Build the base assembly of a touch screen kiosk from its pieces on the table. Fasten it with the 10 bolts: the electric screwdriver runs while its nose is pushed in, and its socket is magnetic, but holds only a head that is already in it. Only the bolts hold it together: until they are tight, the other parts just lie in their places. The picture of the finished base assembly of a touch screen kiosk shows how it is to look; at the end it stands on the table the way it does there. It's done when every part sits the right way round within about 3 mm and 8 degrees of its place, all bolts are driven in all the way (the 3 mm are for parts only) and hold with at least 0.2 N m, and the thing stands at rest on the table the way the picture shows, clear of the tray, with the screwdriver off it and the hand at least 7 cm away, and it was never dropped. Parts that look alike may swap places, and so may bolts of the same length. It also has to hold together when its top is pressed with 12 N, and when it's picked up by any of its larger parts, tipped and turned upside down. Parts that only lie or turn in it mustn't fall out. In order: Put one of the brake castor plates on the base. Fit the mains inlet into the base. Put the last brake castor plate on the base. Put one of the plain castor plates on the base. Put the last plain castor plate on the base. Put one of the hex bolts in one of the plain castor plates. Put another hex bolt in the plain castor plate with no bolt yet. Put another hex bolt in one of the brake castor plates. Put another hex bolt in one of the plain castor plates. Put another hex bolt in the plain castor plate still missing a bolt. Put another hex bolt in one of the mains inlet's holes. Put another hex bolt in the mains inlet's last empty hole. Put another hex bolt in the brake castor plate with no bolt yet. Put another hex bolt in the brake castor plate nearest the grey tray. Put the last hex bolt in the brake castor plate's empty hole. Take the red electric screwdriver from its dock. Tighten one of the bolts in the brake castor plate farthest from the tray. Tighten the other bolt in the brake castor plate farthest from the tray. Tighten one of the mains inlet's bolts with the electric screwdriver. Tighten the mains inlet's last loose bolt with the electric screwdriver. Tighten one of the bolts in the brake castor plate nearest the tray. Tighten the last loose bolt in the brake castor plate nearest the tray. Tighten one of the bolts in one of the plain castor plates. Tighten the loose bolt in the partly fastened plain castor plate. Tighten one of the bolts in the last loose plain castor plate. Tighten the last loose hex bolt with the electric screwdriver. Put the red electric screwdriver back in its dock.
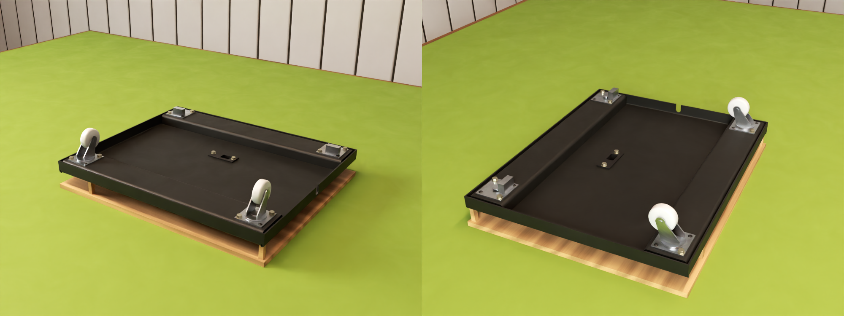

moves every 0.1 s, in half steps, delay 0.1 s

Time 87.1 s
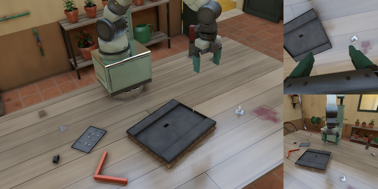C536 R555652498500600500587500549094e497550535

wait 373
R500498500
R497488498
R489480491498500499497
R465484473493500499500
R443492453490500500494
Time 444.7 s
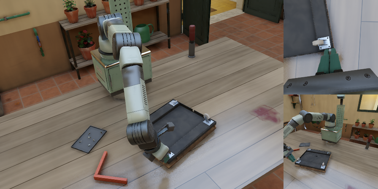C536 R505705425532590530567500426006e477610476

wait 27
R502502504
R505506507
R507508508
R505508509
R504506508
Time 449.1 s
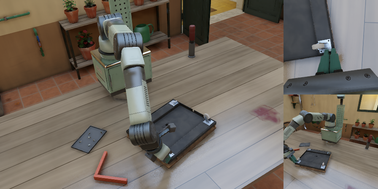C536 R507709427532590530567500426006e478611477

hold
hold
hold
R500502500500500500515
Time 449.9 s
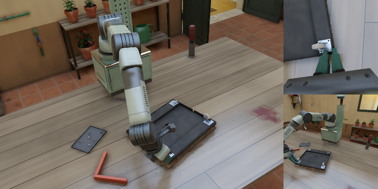C536 R507709427532590530567500426010e476611476

hold
hold
hold
hold
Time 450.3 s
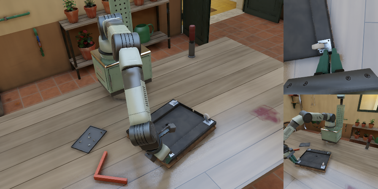C536 R507709427532590530567500426010e476611476

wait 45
R500498500
R494490498498498499500
R484482498497496498500
R461476505491484493500
R439474516485472486500
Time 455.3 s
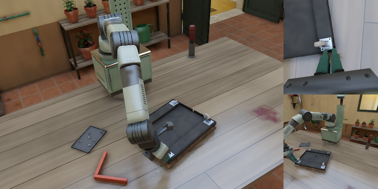C536 R503706427533590529571496430010e474606476

R416474526481462482500
R403480533476454482500
R400486536472452481500
R401488539472450481500
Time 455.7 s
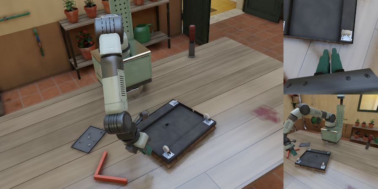C536 R484701434537590524587476457010e459592478

R404486542469448481500
R414484542471448482500
R420486544470448484500
R423490544468448483500
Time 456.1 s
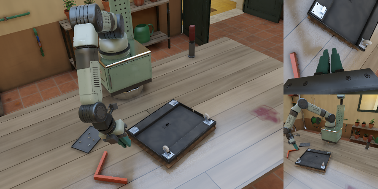C536 R465699443540590518591459499010e440582483

R427494542467448484500
R428498537468448485500
R429500539467448487500
R431500543465450486500
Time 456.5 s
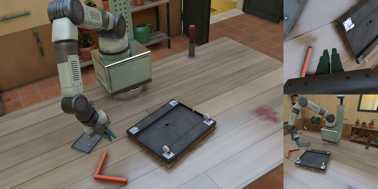C536 R450698452544589513578455543010e422579490

R437502545464450487500
R438504543466450489500
R443504544465450490500
R443506544463450489500
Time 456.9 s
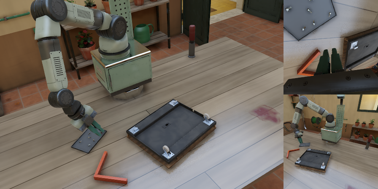C536 R437698461548587507553465577010e404578500

R444508545462450490500
R447510542463452492500
R450512537464454494500
R456518534464456494500
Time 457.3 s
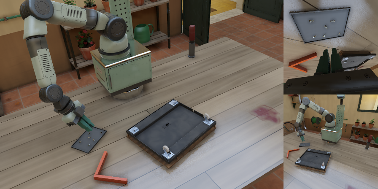C536 R425701470552585501520487597010e388582513

R470522522474468495500
R482524514487482497500
R491516505494492501500
hold
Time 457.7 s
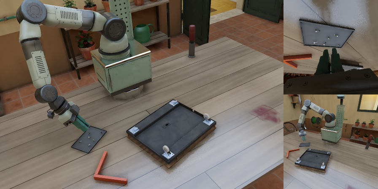C536 R421705474554584498503500600010e381587519

hold
hold
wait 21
R500502500500500497500
R503510500500500490500
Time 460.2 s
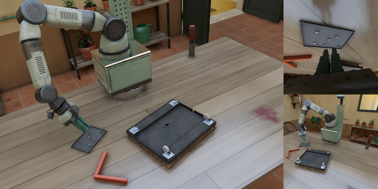C536 R421705473554584498503500600010e382587518

R506518499499500482500
R508528499500500474500
R507534501499500469500
R507536498499500469500
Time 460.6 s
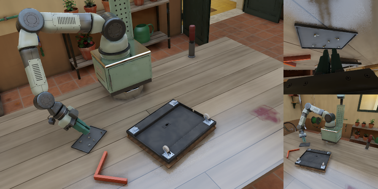C536 R422710473568574498503500600010e374601522

R506534499498500473500
R503526500498500486500
R503516500
hold
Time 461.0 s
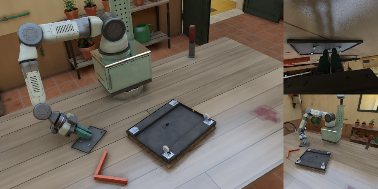C536 R423716473576565498503500600010e370613523

R500502500
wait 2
Re494508508
hold
R500502500500502500500
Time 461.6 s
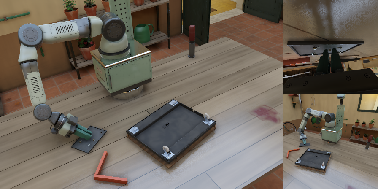C536 R423716473576565498503500600010e370614524

hold
R500502500500500500500
hold
hold
R500502500500500500490
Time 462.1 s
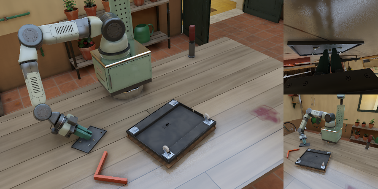C536 R423716473577564497503500600010e370615525

hold
hold
hold
hold
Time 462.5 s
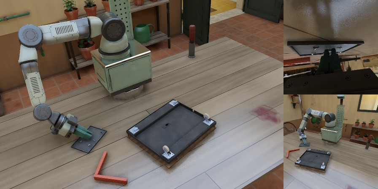C536 R423716473577564498503500600006e370615525

R500502500
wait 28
R502492501500500503500
R505480504503502502500
R526468503511506506500
R550464501520514510500
R571466497528520517500
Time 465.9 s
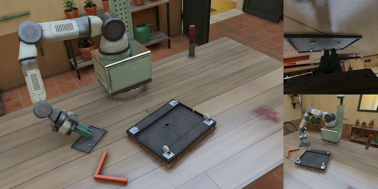C536 R427711473575566498506495600006e372606522

R585472495532526520500
R595476493536528523500
R600476492537530524500
R598476488534532524500
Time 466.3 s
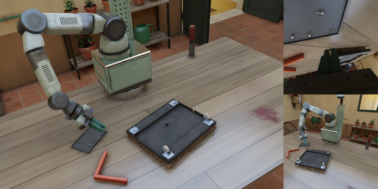C536 R445705472564577502528474592006e389590507

R595478485532534525500
R595482483529534525500
R599486481529534525500
R596490484527534524500
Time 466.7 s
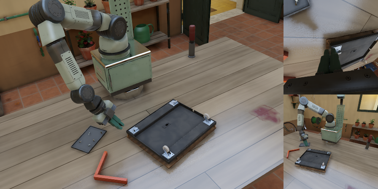C536 R465701469550586507554462575006e417577493

R601488485524534524500
R599492486520532523500
R604496487520532523500
R599500491517532524500
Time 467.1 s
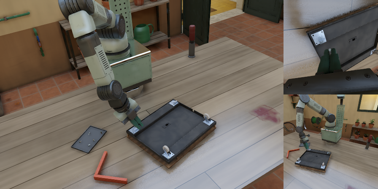C536 R486699465537592511577462552006e449572488

R605502493516532522500
R603502494514530521500
R606500494514528521500
R605498496511528521500
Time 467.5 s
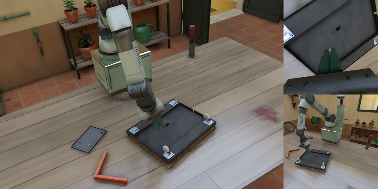C536 R508699463525596515591471529006e478574492

R602498499510528520500
R603502504510528520500
R602504506508526519500
R598506511506524518500
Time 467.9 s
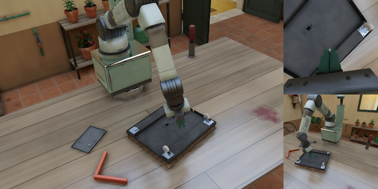C536 R530699463514597519598484508006e500580499

R602508516506524518500
R589514519505522517500
R580520522503518515500
R553522516503512510500
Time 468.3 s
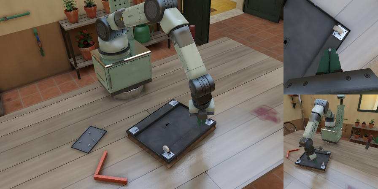C536 R550702466505598521600497491006e515592506

R527524511500506503500
R506518505
hold
R500500500
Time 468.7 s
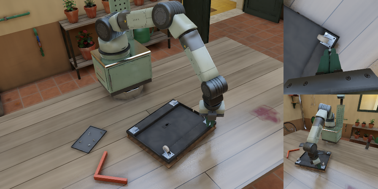C536 R556706469503598522599500487006e518595506

hold
R500500500
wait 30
R500502503
R501504506
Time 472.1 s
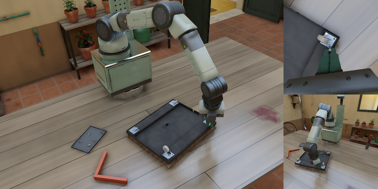C536 R556706469503598522599500487006e518595506

R501506508
R502506507
R502504504
R500504503
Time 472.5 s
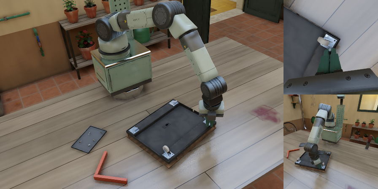C536 R556707470503598522599500487006e518596507

R499504502
R500504500
R500504500
R500504500
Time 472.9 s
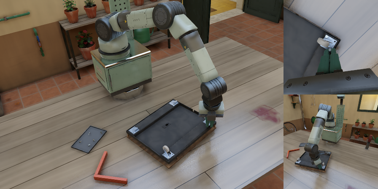C536 R556707470503598522599500487006e518596507

R500504500
R500504500
R500502500
hold
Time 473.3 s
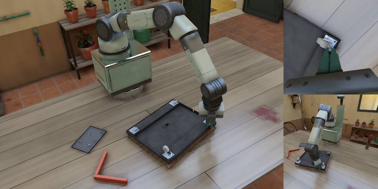C536 R556708470503598522599500487006e519597507

hold
hold
Re493500492
hold
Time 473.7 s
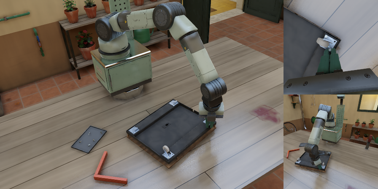C536 R556708470503598522599500487006e518597507

hold
R500500500500500500514
R500500500502500501504
hold
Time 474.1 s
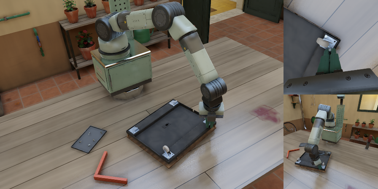C536 R556708470503598522599500487014e518597506

hold
hold
hold
hold
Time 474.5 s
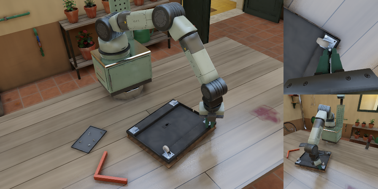C536 R556708470502597522599501487010e518597506

hold
hold
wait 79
R498498499
R494490495498500499500
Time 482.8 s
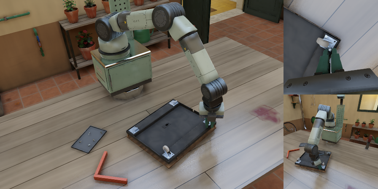C536 R556708470502597522599501487010e518597506

R482482491
R454476484494496498500
R426478481490494497500
R408480481488492496500
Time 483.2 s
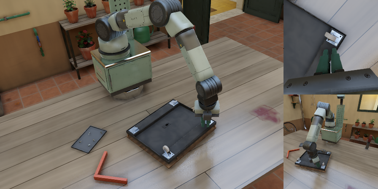C536 R547704467504598518599498489010e513589505

R397484486488492496500
R393486487485492496500
R392488489484490495500
R393488490485490496500
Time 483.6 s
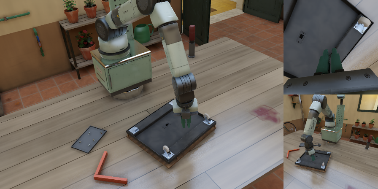C536 R524701465507599508600494496010e500576502

R394488493485490496500
R391488496482490496500
R388488501482490496500
R391492506482488496500
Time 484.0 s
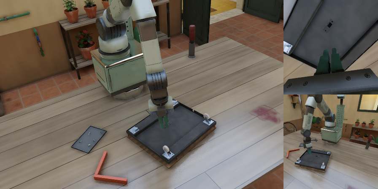C536 R501698464510599496599491504010e483567499

R392494512481488498500
R395496514480488497500
R396496513480488497500
R400498518478488498500
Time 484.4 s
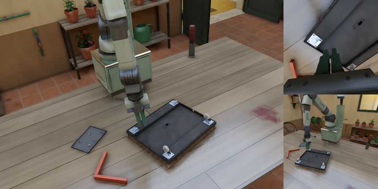C536 R479697467513598483598490515010e459562497

R399500522477486497500
R399504528476486499500
R401506529476486499500
R399510528474486500500
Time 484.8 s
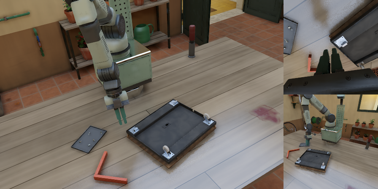C536 R458698472516593468596493526010e433563498

R401516526473486499500
R409520525473488499500
R420522524476490502500
R446524517486492502500
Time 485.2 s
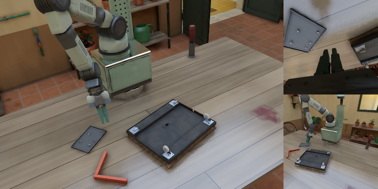C536 R439702478520586452593499536010e408572503

R471524511493496499500
R489514504497500500500
hold
hold
